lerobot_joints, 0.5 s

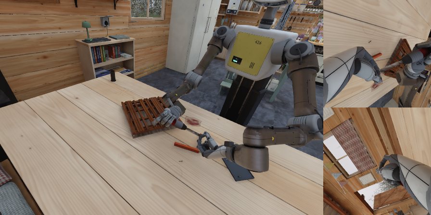R joints 43 -3 -13 54 160 -22 4, 797 127 270, 27 56 78, 89 16 -42, 0, tips 25 82 121, 25 85 102, 5 45 78, -12 38 71. L joints 35 40 -20 77 101 -82 75, 654 204 129, -32 -95 -3, -43 12 89, 0, tips 19 -45 123, 20 -56 123, 7 -48 71, -11 -45 64. Torso joints 730. Base. Camera 1104 475 605, -50 -65 -57, -83 55 9
{"right_j1.pos": 43.3, "right_j2.pos": -2.7, "right_j3.pos": -13.3, "right_j4.pos": 54.0, "right_j5.pos": 160.0, "right_j6.pos": -21.6, "right_j7.pos": 4.3, "right_grip.pos": 0, "right_thumb_x.pos": 24.8, "right_thumb_y.pos": 81.6, "right_thumb_z.pos": 120.8, "right_index_x.pos": 25.3, "right_index_y.pos": 85.1, "right_index_z.pos": 102.5, "right_middle_x.pos": 5.4, "right_middle_y.pos": 45.1, "right_middle_z.pos": 77.5, "right_ring_x.pos": -11.9, "right_ring_y.pos": 37.6, "right_ring_z.pos": 71.3, "left_j1.pos": 35.4, "left_j2.pos": 40.3, "left_j3.pos": -20.2, "left_j4.pos": 77.3, "left_j5.pos": 100.9, "left_j6.pos": -81.8, "left_j7.pos": 75.5, "left_grip.pos": 0, "left_thumb_x.pos": 18.6, "left_thumb_y.pos": -44.7, "left_thumb_z.pos": 123.1, "left_index_x.pos": 19.9, "left_index_y.pos": -55.7, "left_index_z.pos": 122.9, "left_middle_x.pos": 6.9, "left_middle_y.pos": -48.0, "left_middle_z.pos": 71.2, "left_ring_x.pos": -10.6, "left_ring_y.pos": -45.3, "left_ring_z.pos": 63.7, "t1.pos": 729.7, "forward.pos": 0.0, "left.pos": 0.0, "turn_left.pos": 0.0}

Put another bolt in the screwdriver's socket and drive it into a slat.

{"right_j1.pos": 43.3, "right_j2.pos": -2.8, "right_j3.pos": -13.3, "right_j4.pos": 54.3, "right_j5.pos": 160.1, "right_j6.pos": -21.3, "right_j7.pos": 4.3, "right_grip.pos": 0, "right_thumb_x.pos": 28.2, "right_thumb_y.pos": 96.1, "right_thumb_z.pos": 108.9, "right_index_x.pos": 25.0, "right_index_y.pos": 78.8, "right_index_z.pos": 101.8, "right_middle_x.pos": 5.0, "right_middle_y.pos": 45.7, "right_middle_z.pos": 73.9, "right_ring_x.pos": -12.4, "right_ring_y.pos": 40.3, "right_ring_z.pos": 67.8, "left_j1.pos": 35.2, "left_j2.pos": 40.5, "left_j3.pos": -20.2, "left_j4.pos": 77.8, "left_j5.pos": 100.9, "left_j6.pos": -81.7, "left_j7.pos": 75.7, "left_grip.pos": 0, "left_thumb_x.pos": 19.6, "left_thumb_y.pos": -49.7, "left_thumb_z.pos": 121.2, "left_index_x.pos": 20.9, "left_index_y.pos": -49.7, "left_index_z.pos": 119.9, "left_middle_x.pos": 6.9, "left_middle_y.pos": -47.8, "left_middle_z.pos": 70.8, "left_ring_x.pos": -10.6, "left_ring_y.pos": -45.1, "left_ring_z.pos": 63.0, "t1.pos": 729.8, "forward.pos": 0.0, "left.pos": 0.0, "turn_left.pos": 0.0}
